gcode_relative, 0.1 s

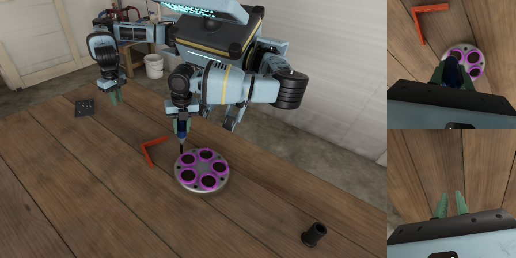R 485 -249 162, 0 0 -100, 100 0 0, 20. L 489 113 188, 0 0 -100, -70 71 0, 33. Base. Camera 962 459 713, -63 -39 -67, -56 83 4

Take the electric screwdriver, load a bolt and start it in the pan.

T2 G91 G1 X0.1 Y0.0 Z-2.1 A0.0 B0.0 C0.0 S0.0
